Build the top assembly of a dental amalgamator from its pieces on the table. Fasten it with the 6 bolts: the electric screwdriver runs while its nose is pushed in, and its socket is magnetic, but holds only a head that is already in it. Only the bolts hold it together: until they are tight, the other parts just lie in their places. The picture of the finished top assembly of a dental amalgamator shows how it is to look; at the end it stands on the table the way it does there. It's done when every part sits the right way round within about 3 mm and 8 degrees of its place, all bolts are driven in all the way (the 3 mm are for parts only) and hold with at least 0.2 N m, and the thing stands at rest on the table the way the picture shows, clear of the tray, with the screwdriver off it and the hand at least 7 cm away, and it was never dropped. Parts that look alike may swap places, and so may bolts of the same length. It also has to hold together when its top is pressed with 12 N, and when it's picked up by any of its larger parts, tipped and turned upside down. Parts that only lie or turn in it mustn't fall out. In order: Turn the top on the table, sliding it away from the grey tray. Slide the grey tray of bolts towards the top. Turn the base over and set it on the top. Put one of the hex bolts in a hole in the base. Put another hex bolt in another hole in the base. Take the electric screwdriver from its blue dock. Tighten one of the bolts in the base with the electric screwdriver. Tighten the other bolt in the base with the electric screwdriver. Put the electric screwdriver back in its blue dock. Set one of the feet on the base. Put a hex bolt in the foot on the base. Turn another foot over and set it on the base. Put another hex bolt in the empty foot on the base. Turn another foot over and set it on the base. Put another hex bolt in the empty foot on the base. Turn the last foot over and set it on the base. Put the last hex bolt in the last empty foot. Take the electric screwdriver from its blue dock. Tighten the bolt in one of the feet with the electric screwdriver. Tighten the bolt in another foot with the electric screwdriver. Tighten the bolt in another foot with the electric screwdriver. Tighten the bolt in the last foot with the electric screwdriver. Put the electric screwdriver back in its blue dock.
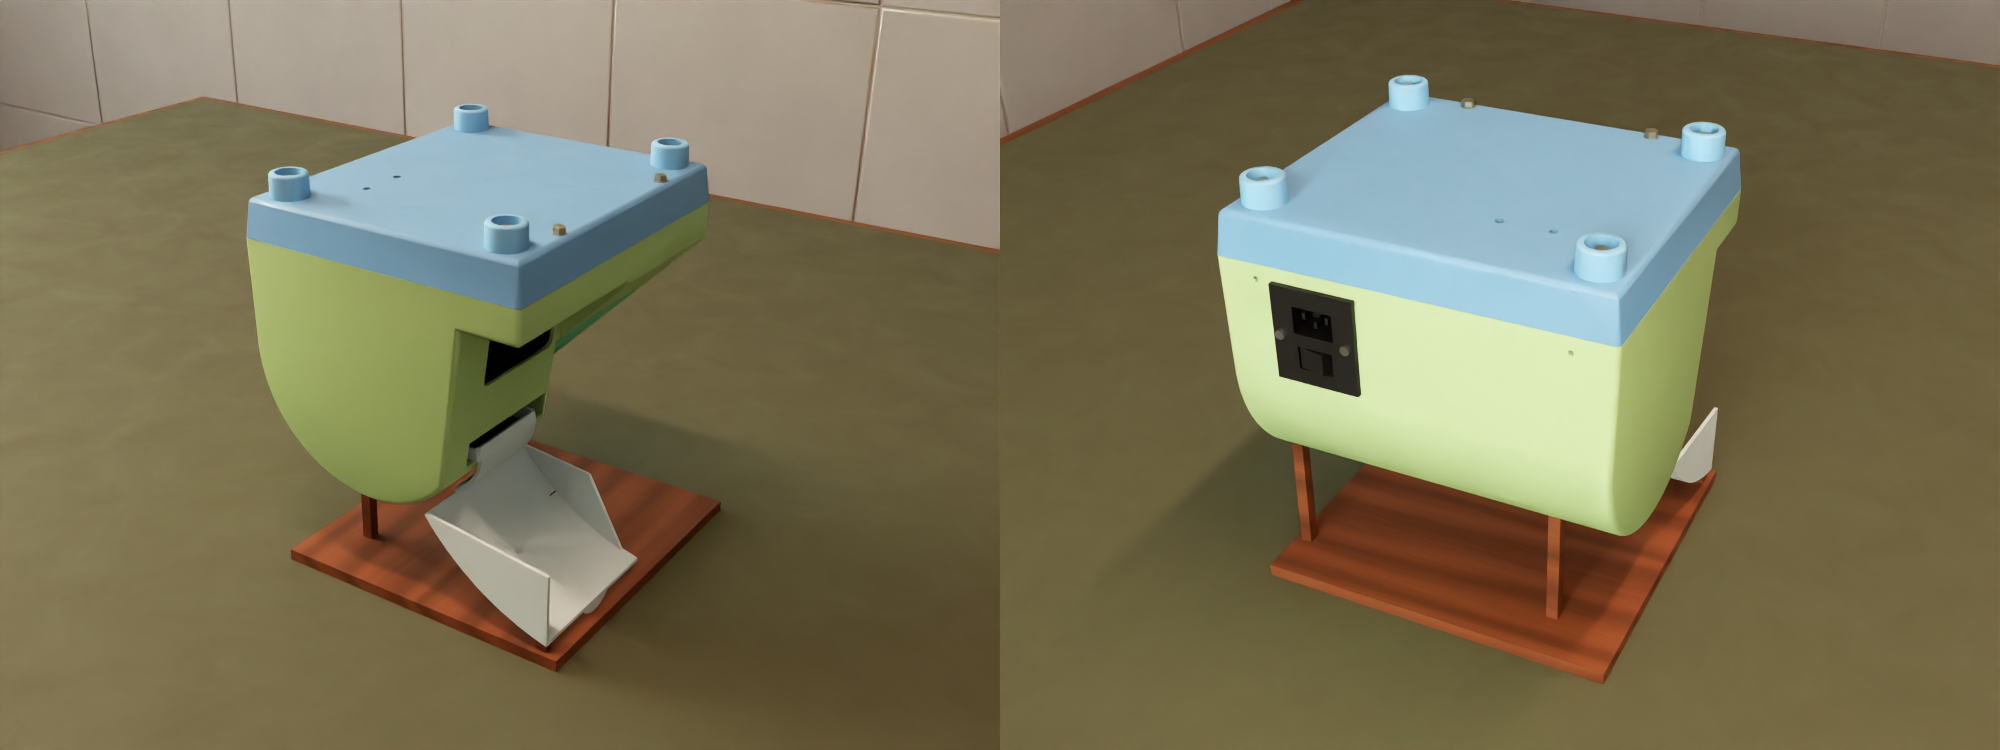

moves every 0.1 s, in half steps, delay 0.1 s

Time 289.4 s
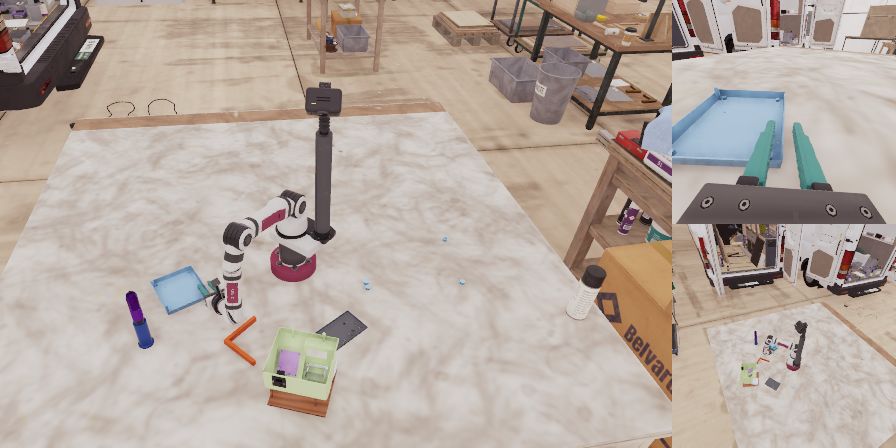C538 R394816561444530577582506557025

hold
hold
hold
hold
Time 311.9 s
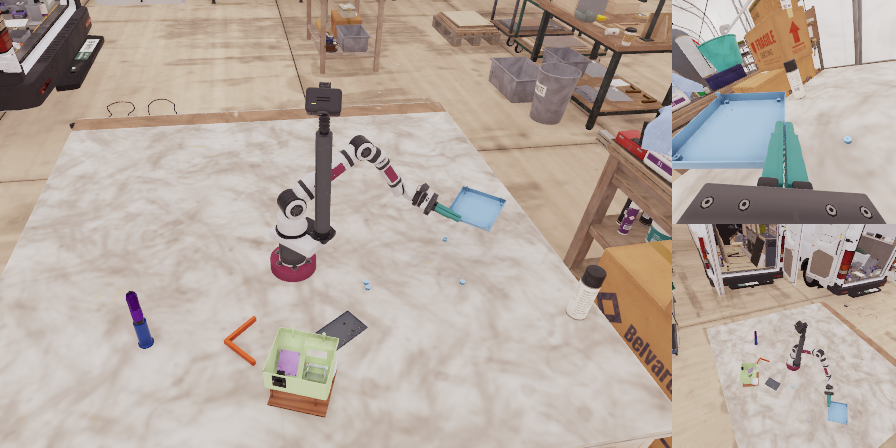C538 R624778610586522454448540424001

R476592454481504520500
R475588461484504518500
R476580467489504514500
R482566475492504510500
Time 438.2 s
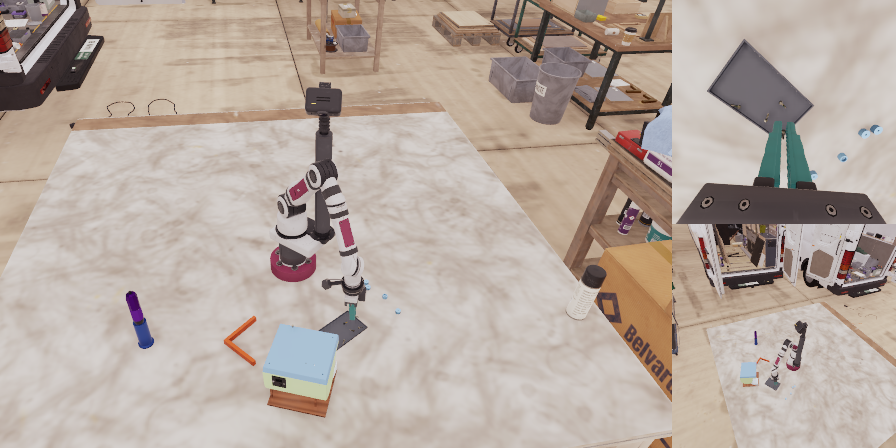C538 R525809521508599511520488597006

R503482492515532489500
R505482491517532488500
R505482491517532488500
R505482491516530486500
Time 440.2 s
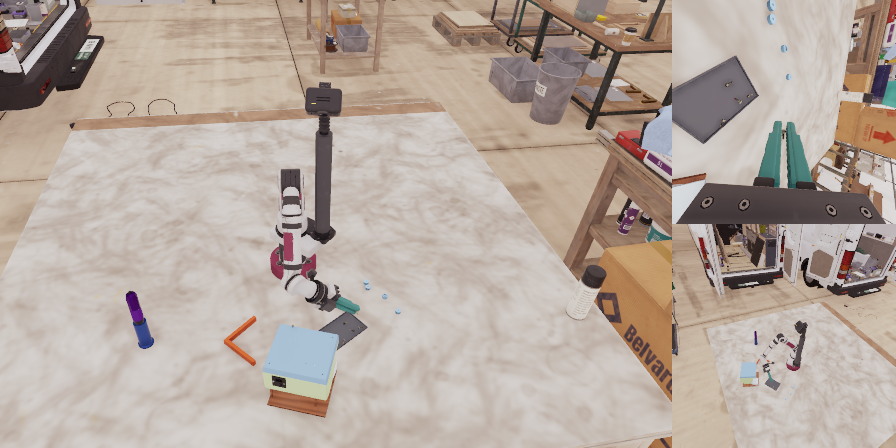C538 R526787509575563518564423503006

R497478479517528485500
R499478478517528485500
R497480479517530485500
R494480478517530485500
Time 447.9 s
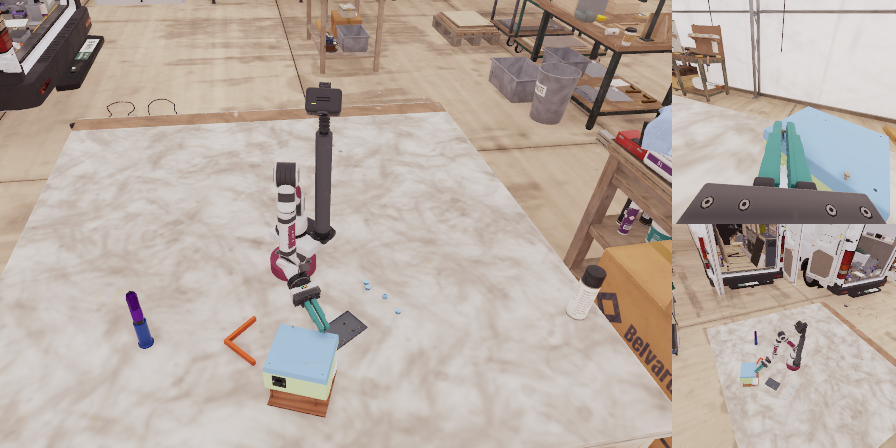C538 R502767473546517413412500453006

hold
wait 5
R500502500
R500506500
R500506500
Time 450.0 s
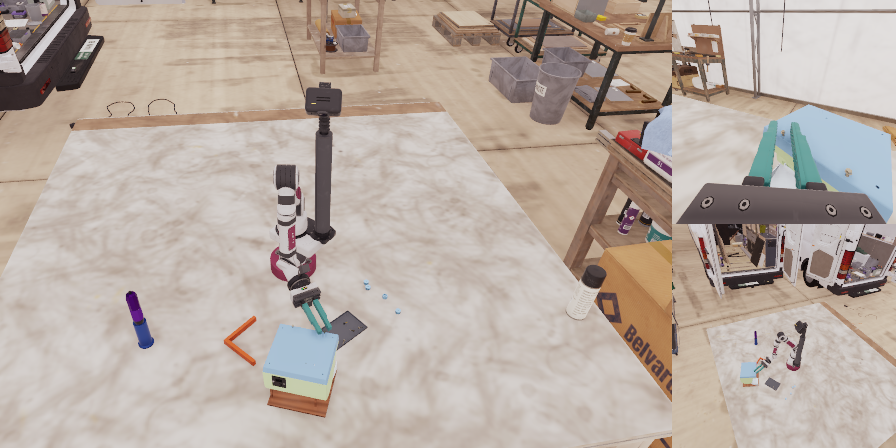C538 R502768473546517413412500453017

hold
hold
hold
hold
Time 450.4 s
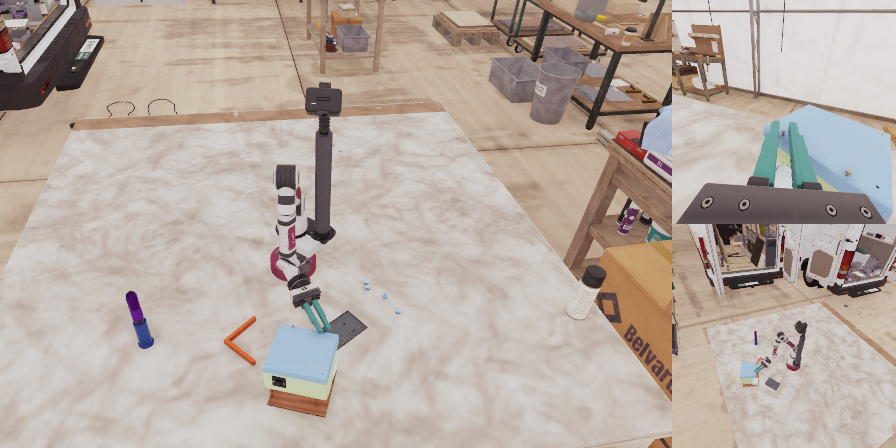C538 R502768473546517413412500453013

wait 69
R498498501
R496482502
R493466503503498503500
R477468506509490509500
R458482508514484516500
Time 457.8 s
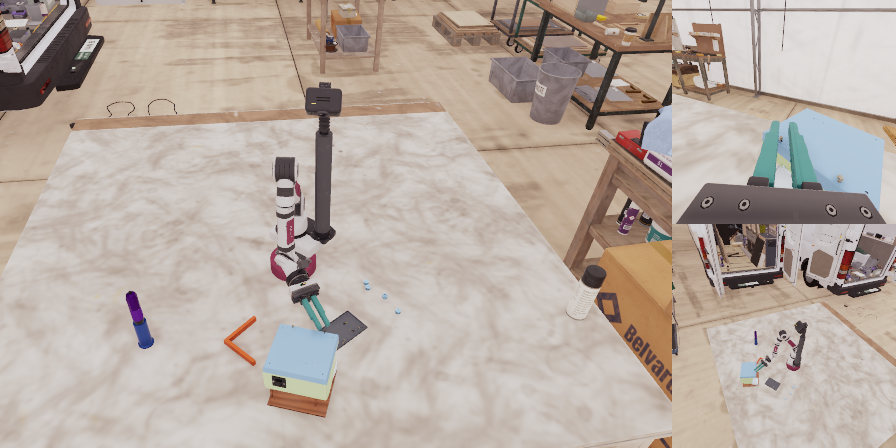C538 R501763473548519414413500451013

R440496514517482523500
R430508521520482528500
R426516521520484528500
R427516518520486528504
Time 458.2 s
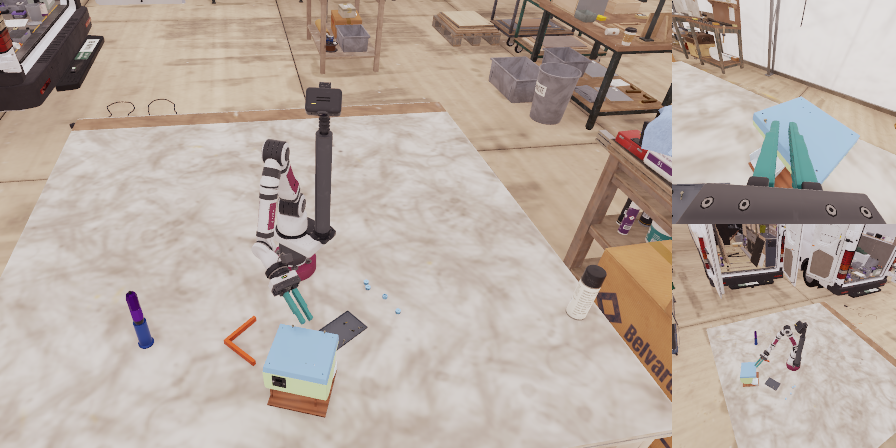C538 R488763477554538425421492440013

R429514517521488528500
R432510516521488528509
R433508513520490528500
R433506511520490528505
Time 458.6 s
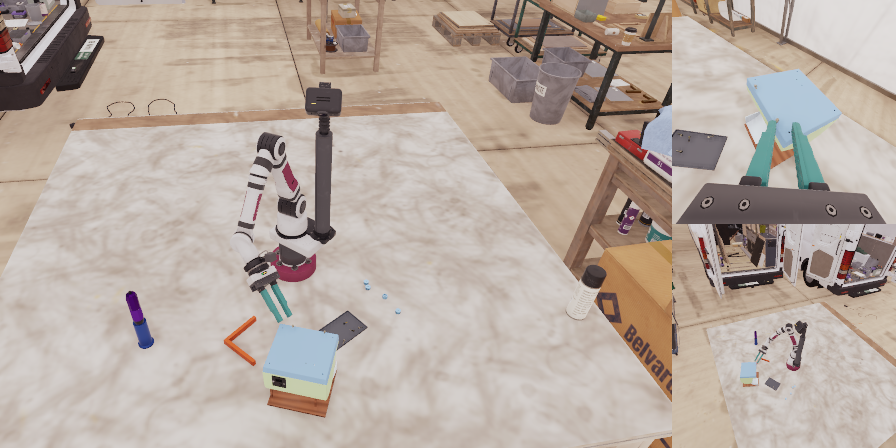C538 R473766481551559437429487431022

R431506512521490528500
R429508513522490529505
R430510515523490531500
R430510515523492531505
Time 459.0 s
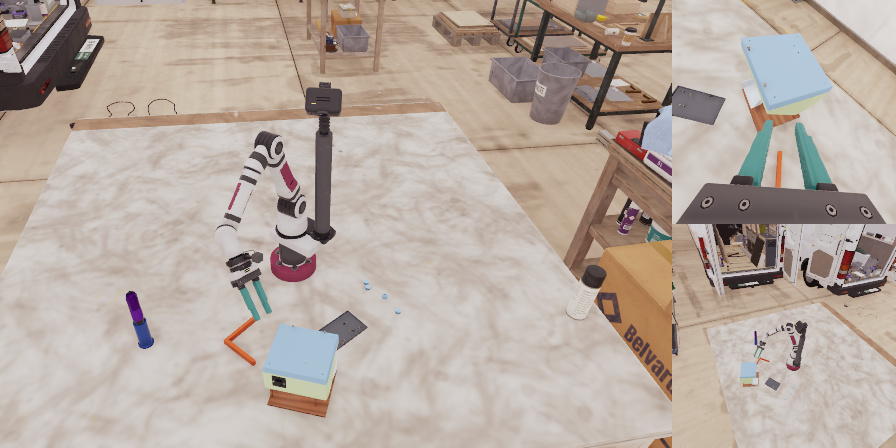C538 R457767484540577451438484423032

R428510515521492532500
R429510517521492532504
R429512517521492532500
R428512515521492532505
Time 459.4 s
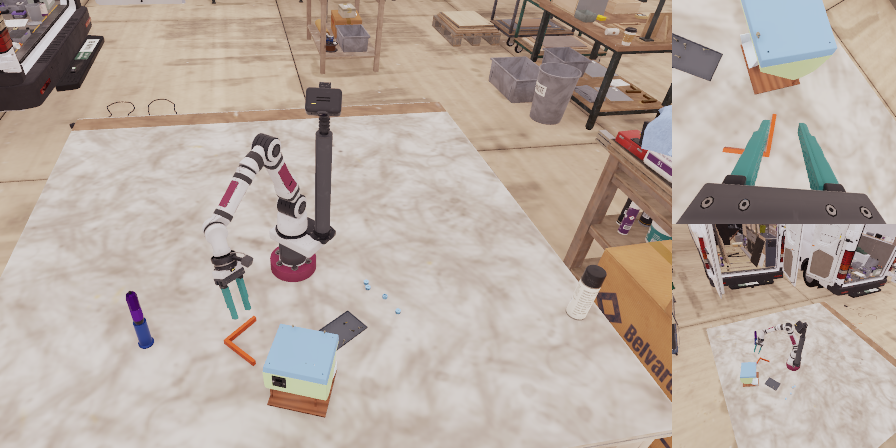C538 R441769487523591466447483417041

R427512514521494532500
R427510514520494535505
R424508513520494535500
R421506510520496535505
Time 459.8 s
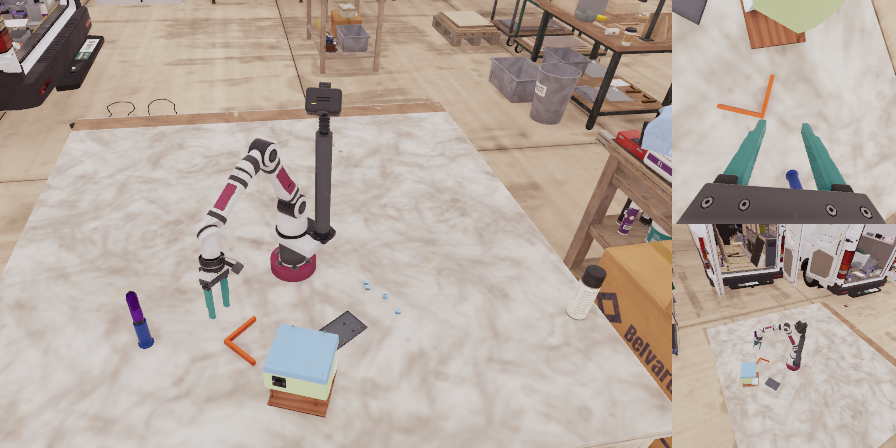C538 R425771490502598480455483412051

R421506510520496535500
R424506511519494533505
R425506508519494533500
R425508508520494535500
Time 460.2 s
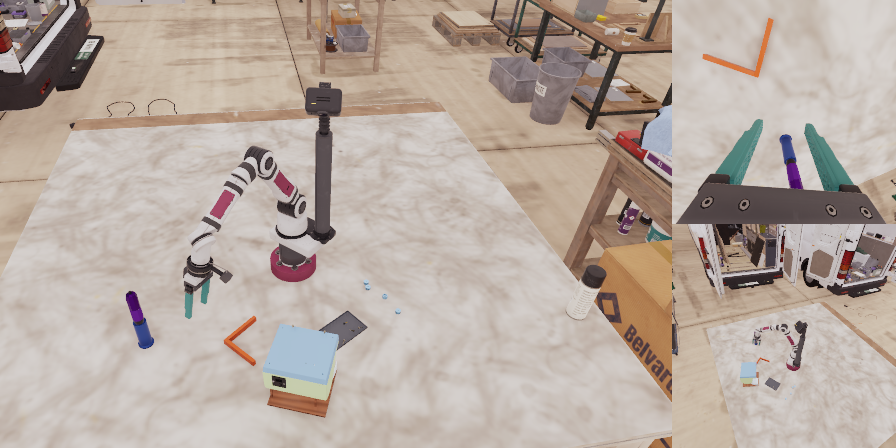C538 R407772493478597494462486409061

R425508510520494535500
R426508512522494534500
R431508512522496534500
R434506510522496534500
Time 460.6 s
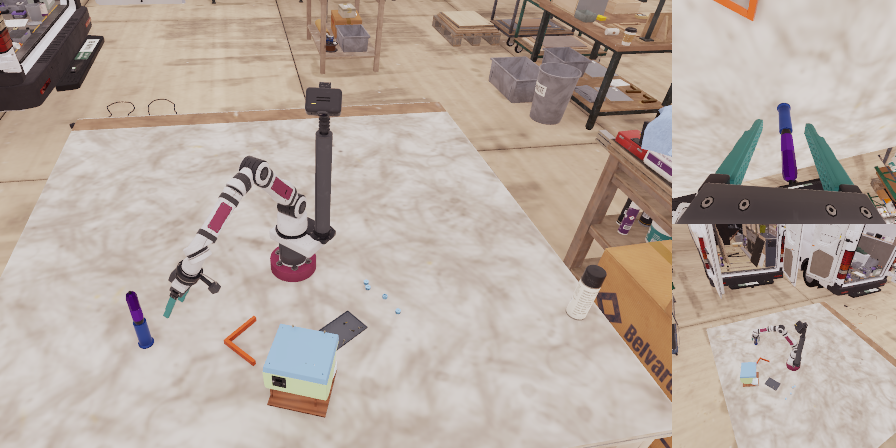C538 R391773495456589507469491405061

R437506507520496530500
R443506504518496529500
R451508503513496525500
R459510501511496519500
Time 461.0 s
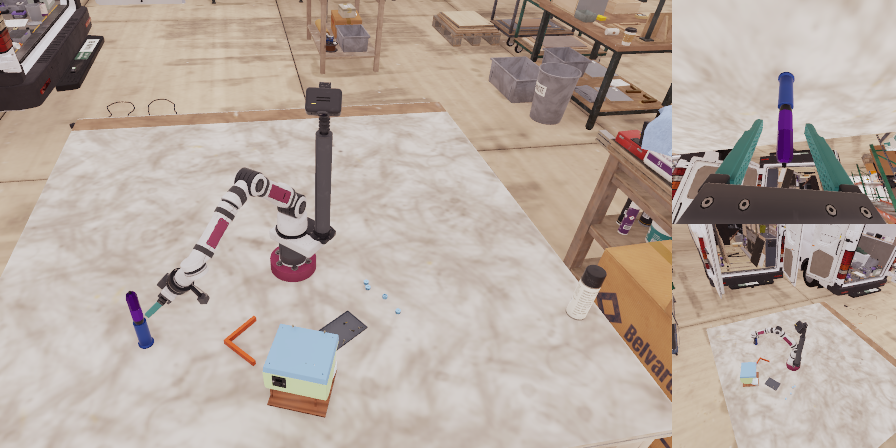C538 R377774496437576516472498404061

R470514503508496514500
R482514504
R491510504
R498504501
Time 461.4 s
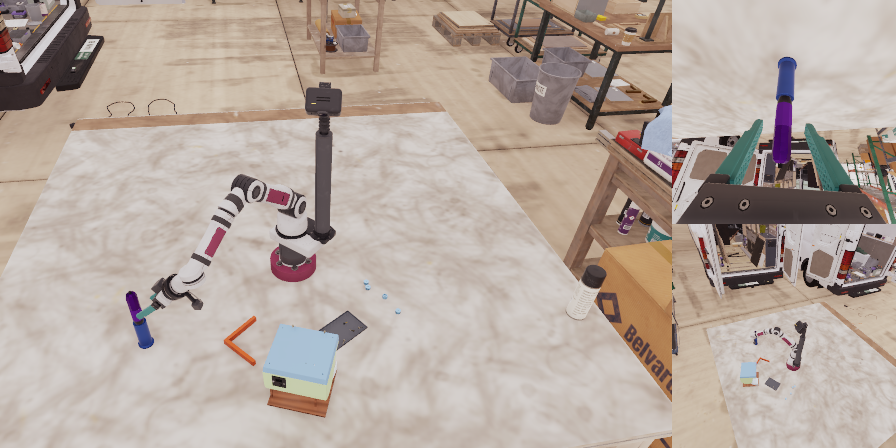C538 R371776497431570518474500403061

hold
hold
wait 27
R497502499501502502500
R489510501501506502500
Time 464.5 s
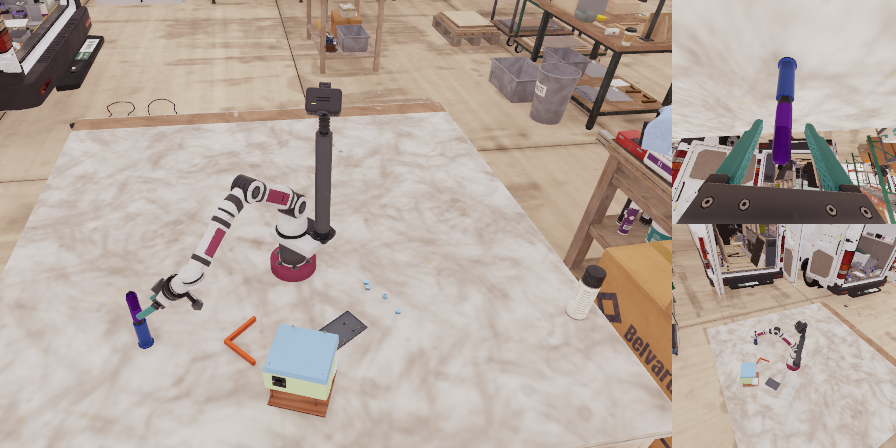C538 R371777497431570518474500403061

R481516502500510500503
R480518505500514500500
R485518505500516500497
R486516504500516500500
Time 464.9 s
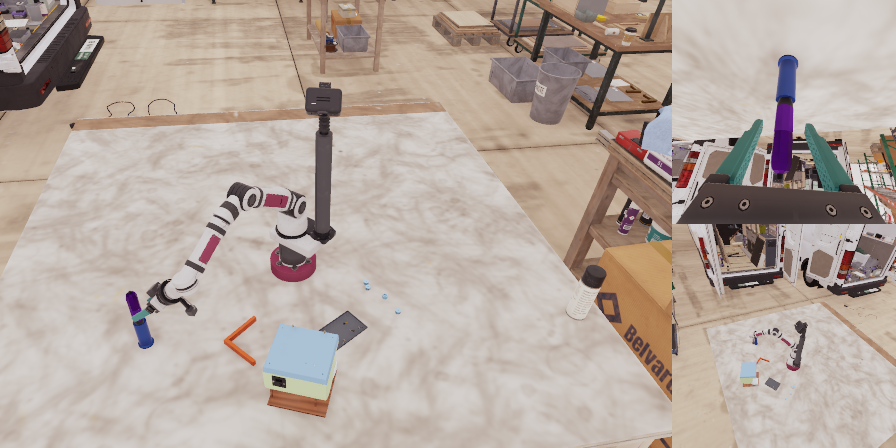C538 R367780498433570525466501406064

R486514504500516500493
R487514506500516500500
R484518508500514500497
R479522507498512501500
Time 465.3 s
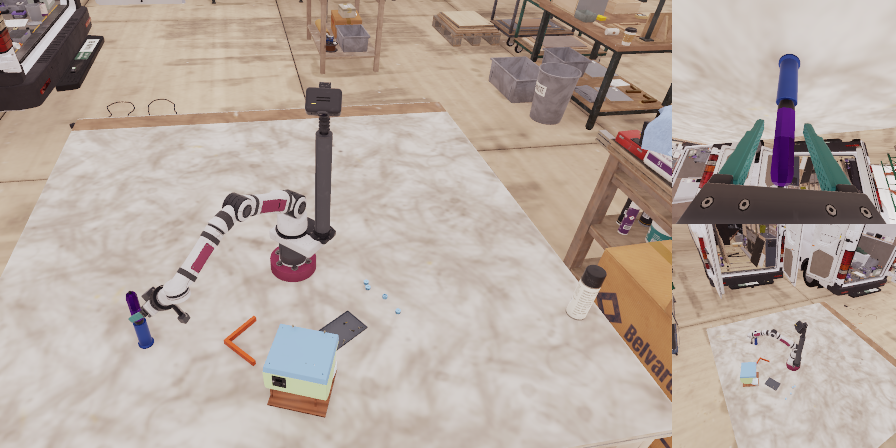C538 R364783499437570533455501411054

R476524509498508501500
R477524508501504502500
R483520506
R489512505
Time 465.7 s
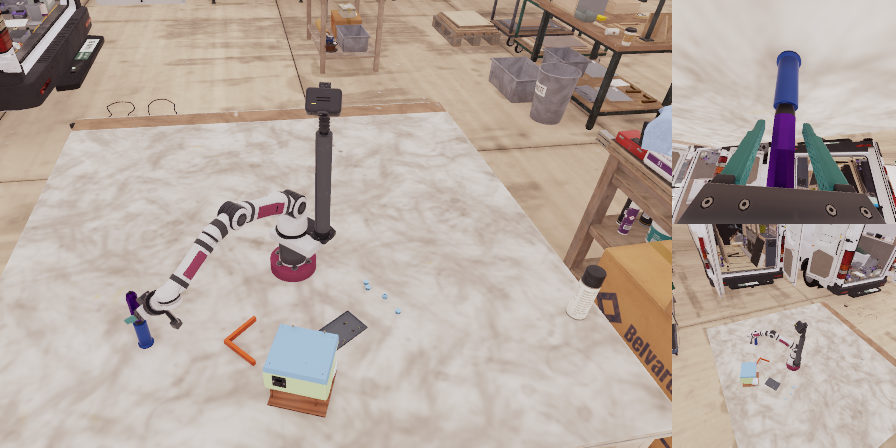C538 R360788501438570536450501414054

R493508503500500500503
R496504502
R498502501498500501495
R500500500
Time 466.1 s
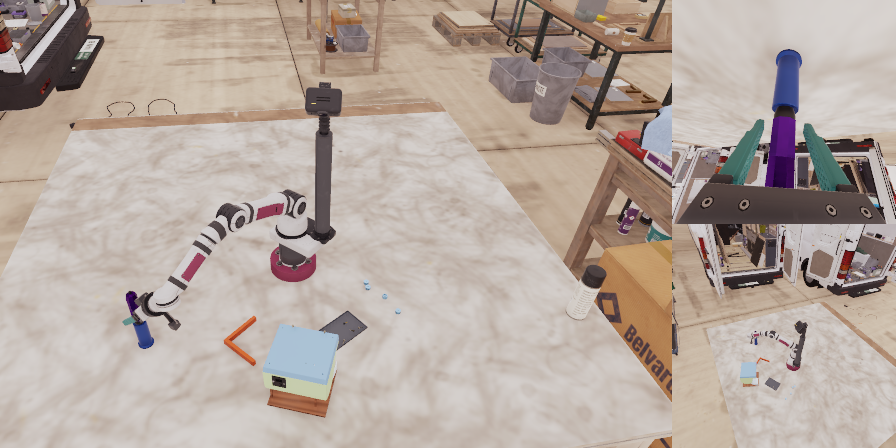C538 R358790501438570536450501414057

hold
hold
R500500500502498499460
R500500500502498499460
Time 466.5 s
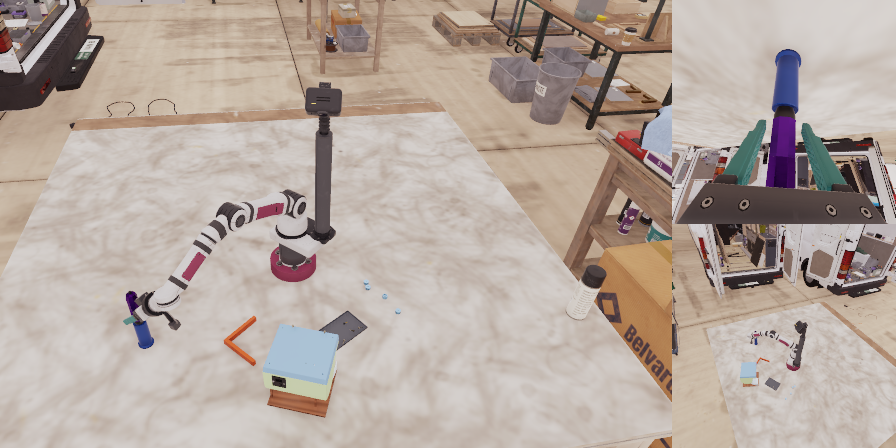C538 R358790501438570536450500414045

R500500500500500500462
hold
hold
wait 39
R500490500
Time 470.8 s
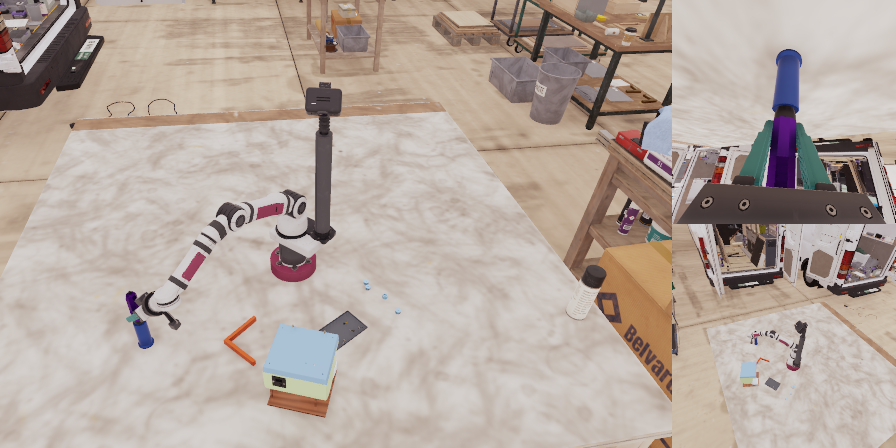C538 R358790501438570536450501413031

R500472500
R499448498
R499424498
R498410501
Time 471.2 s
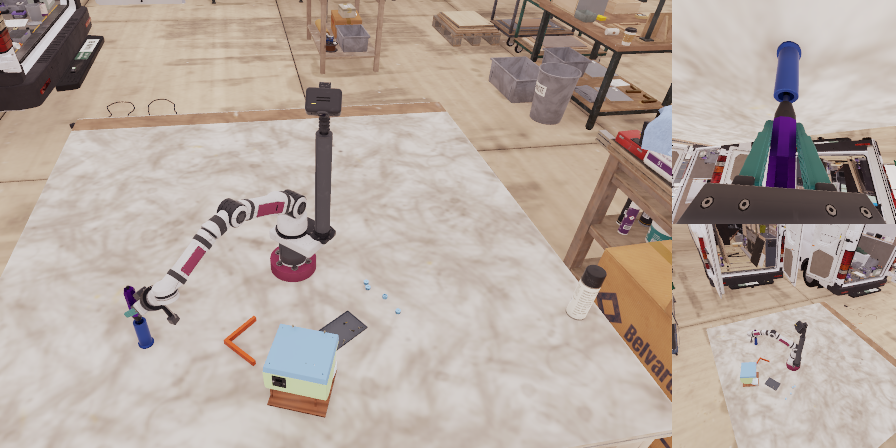C538 R358782501438570536450500413031

R498408501
R506410495
R528416485501496502500
R553428476501490502500
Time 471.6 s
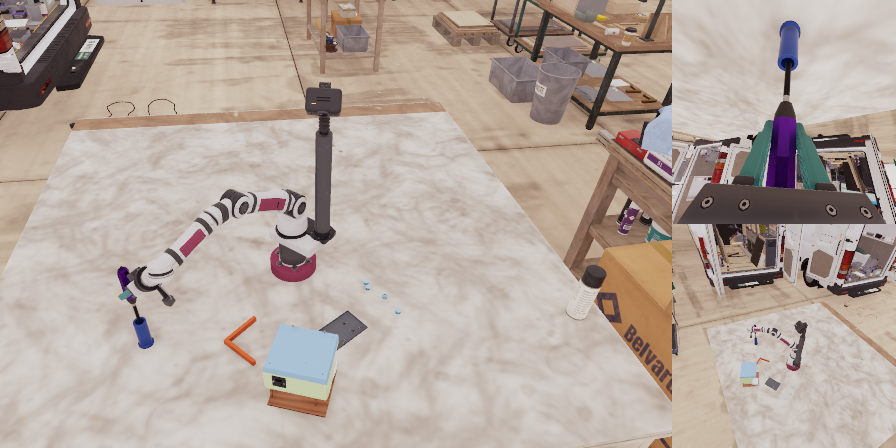C538 R359763500438570535451500413031

R575446472500486500500
R590460470502484499500
R596468469502484499500
R597470471502486499500
